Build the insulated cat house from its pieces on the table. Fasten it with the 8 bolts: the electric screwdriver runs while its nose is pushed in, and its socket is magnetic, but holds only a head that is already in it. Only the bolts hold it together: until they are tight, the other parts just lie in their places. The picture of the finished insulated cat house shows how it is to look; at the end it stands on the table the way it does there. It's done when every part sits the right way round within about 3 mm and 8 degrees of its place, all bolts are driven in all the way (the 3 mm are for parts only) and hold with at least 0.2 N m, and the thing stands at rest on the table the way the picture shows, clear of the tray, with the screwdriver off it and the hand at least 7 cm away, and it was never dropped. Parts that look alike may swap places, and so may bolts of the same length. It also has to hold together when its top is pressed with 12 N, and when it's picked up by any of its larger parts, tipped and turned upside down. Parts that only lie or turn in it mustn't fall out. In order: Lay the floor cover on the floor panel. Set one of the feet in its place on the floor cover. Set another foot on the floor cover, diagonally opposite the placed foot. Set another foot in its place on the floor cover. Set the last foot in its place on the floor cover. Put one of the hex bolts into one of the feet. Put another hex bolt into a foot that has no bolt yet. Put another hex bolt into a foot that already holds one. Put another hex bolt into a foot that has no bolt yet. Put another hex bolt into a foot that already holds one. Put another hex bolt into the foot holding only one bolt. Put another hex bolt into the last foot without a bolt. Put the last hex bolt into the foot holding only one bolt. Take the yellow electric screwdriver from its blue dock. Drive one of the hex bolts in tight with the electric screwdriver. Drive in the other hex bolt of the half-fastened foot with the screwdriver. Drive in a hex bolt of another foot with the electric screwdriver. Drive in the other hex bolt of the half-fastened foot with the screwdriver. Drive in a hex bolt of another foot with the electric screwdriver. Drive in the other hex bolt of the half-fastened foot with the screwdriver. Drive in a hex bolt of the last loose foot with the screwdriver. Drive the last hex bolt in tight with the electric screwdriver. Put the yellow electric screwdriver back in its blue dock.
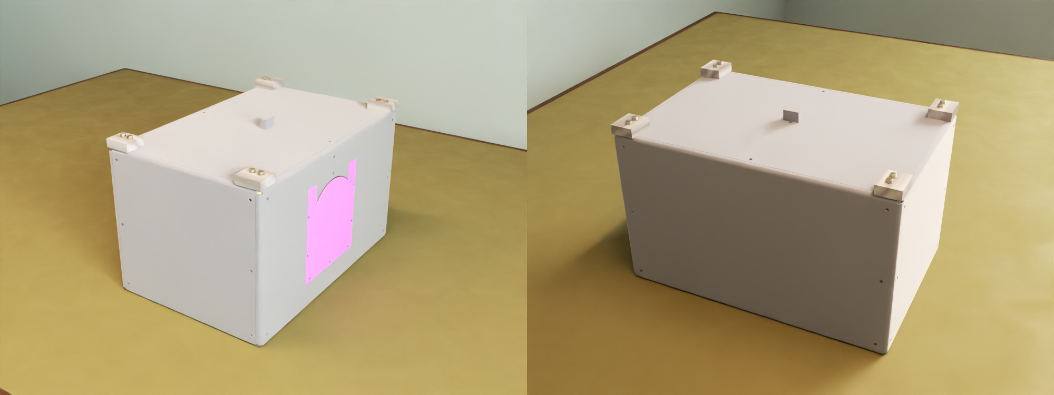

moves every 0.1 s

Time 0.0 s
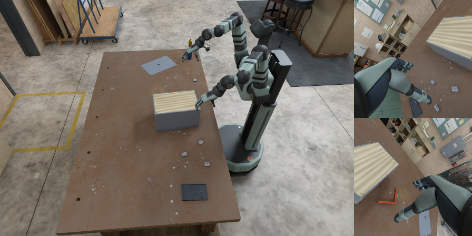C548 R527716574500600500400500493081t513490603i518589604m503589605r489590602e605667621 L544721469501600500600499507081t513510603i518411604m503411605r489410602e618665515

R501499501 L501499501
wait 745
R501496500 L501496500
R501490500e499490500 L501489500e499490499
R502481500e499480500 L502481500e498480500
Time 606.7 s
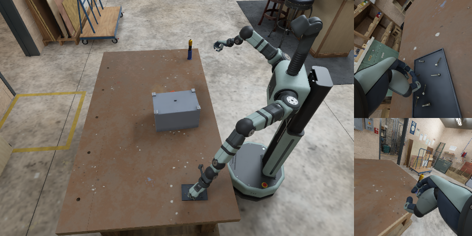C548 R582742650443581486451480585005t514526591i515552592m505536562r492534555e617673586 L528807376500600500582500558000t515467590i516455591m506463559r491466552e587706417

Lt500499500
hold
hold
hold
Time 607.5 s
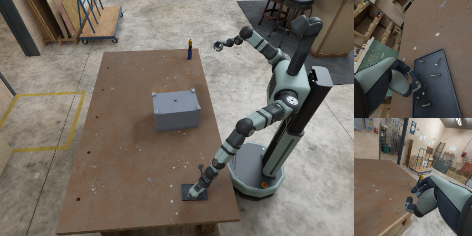C548 R582742650443581486451480585005t514526591i515552592m505536562r492534555e617673586 L528807376500600500582500558000t515467590i516456591m506463559r491466552e587706417

hold
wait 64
L501498501
L502496501499501501500
L502494502499502501500
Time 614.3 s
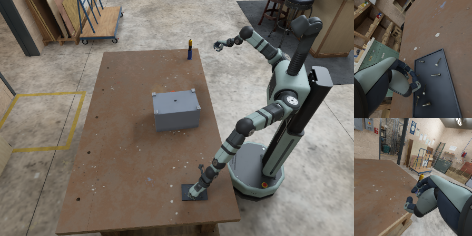C548 R581742650443581486451480585005t514526591i515552592m505536562r492534555e617673586 L528806376500600499582501557000t515467590i516456591m506463559r491466552e587705417

L501490504498503501500
L501487506496505502500
L501486507495506503500
L501486509495507503500
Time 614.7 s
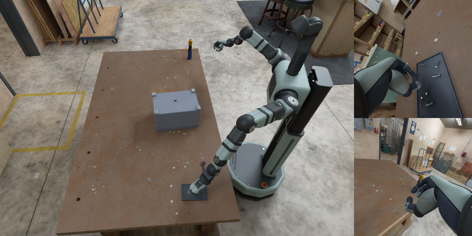C548 R582742650443581486451480585005t514526591i515552592m505536562r492534555e617673586 L528801378496600494586507551000t515467590i516456591m506463559r491466552e587700419

L501486511494508503500
L502487513494508503500
L502487515494508503500
L501486515493508503500
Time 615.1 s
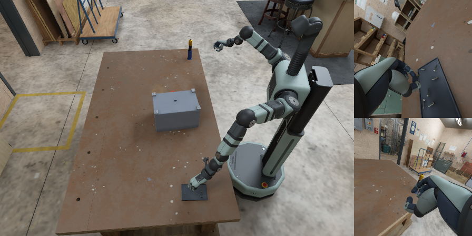C548 R582742650443581486451480585005t514526591i515552592m505536562r492534555e617673586 L528796384491599486591514539000t515467590i516456591m506463559r491466552e587694422

L500486516493509504500
L501487516492509504500
L500487518492510503500
L500487520491510503500
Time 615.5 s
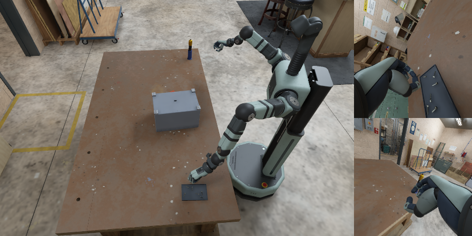C548 R582742650443581486451480585005t514526591i515552592m505536562r492534555e617673586 L527791390483596476594523524000t515467590i516456591m506463559r491466552e586689427

L499486521491510504500
L498486523490511504500
L498485525489512504500
L499484527489513504500
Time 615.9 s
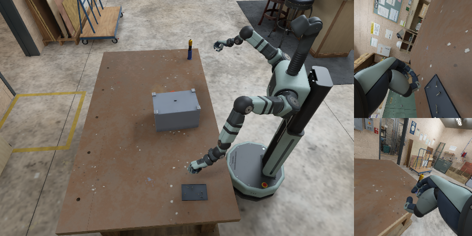C548 R582742650443581486451480585005t514526591i515552592m505536562r492534555e617673586 L526785400473590466595530504000t515467590i516456591m506463559r491466552e584685435

L500483529488513504500
L500482530487513504500
L500483532487513504500
L500483534486513504500
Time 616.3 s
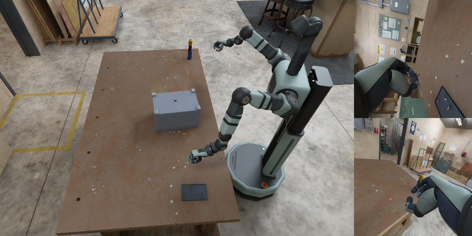C548 R582742650443581486451480585005t514526591i515552592m505536562r492534555e617673586 L525777413461581456592534480000t515467590i516456591m506463559r491466552e583681446

L500483534486513504500
L500483533486512504500
L499483534486512504500
L498482534486512504500i500501500
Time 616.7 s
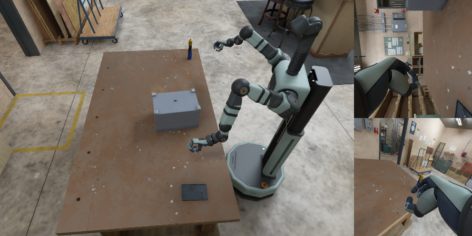C548 R582742650443581486451480585005t514526591i515552592m505536562r492534555e617673586 L524770427448568449584533457000t515467590i516456591m506463559r491466552e584678458

L497481533485511504500
L496480532485510503500
L496480531486510503500
L496482530487509503500t500498499e508491515
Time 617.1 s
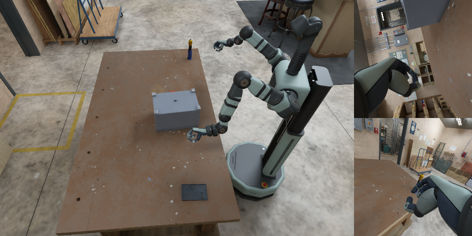C548 R582742650443581486451480585005t514526591i515552592m505536562r492534555e617673586 L522761440437554445575525439000t515467590i516456592m506463559r491466552e587674468

L496483530487508503500
L496483528487507503500
L496484527487507502500i500502499
L495485525487507502500
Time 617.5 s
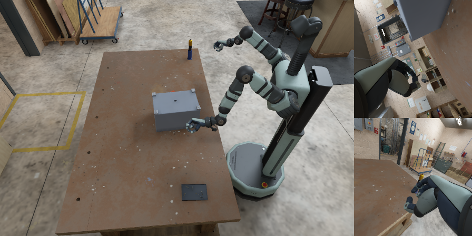C548 R582742650443581486451480585005t514526591i515552592m505536562r492534555e617673586 L519754452429541443567515427000t515467590i516456592m506463559r491466552e591670474

L496487522488506502500
L497490519490505502500
L498493513493503502500
L499496507496502501500
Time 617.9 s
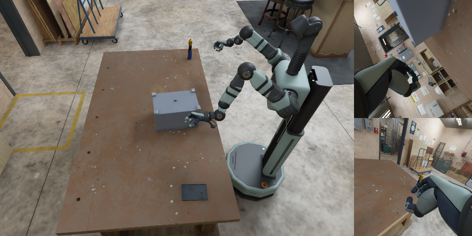C548 R582742650443581486451480585005t514526591i515552592m505536562r492534555e617673586 L518750459425532443562507422000t515467590i516456592m506463559r491466552e594669480

hold
hold
L501500499
hold
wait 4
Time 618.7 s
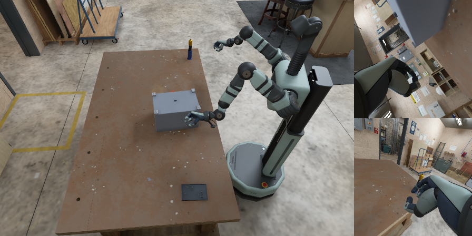C548 R582742650443581486451480585005t514526591i515552592m505536562r492534555e617673586 L517750460424531443562506422000t515467590i516456592m506463559r491466552e594669480

B500495497
B499485492
B499473485
B498461478
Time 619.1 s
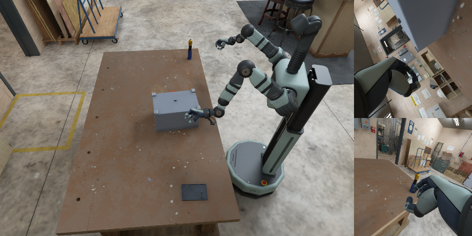C548 R588742659442581488453480586005t514526591i515552592m505536562r492534555e621673592 L518751470422532445559507420000t515467590i516456592m506463559r491466552e595669488

B498452472
B497445468
B497442466
B496441466
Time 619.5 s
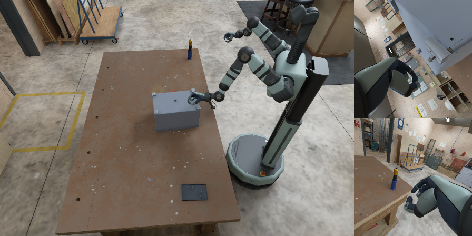C548 R610743690441581493461480590005t514526591i515552592m505536562r492534555e635673618 L523750510418531453552506415000t515467590i516456592m506463559r491466552e601669516

Lt500499499 B496444468
B497449471
B498458476
L499501496500500500500 B499468481
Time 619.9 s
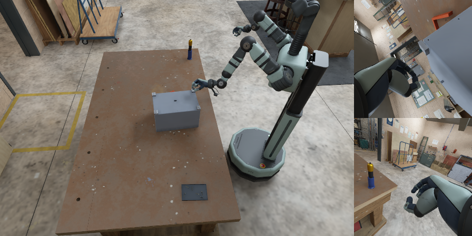C548 R632743715441581497469480593005t514526591i515552592m505536562r492534555e652672642 L531750542414531459545506411000t515467590i516456592m506463559r491466552e608669543

B499479488
hold
hold
hold
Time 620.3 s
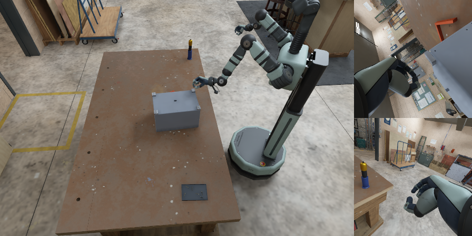C548 R635742718441581498470480593005t514526591i515552592m505536562r492534555e656672647 L532750546414531460544506410000t515467590i516456592m506463559r491466552e611670550

hold
hold
hold
hold
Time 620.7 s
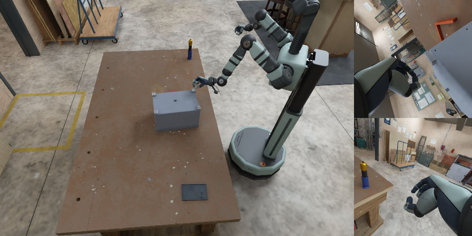C548 R635743718441581498470480593005t514526591i515552592m505536562r492534555e656673648 L532750547414531460543506410000t515467590i516456592m506463559r491466552e611669550

hold
hold
hold
hold
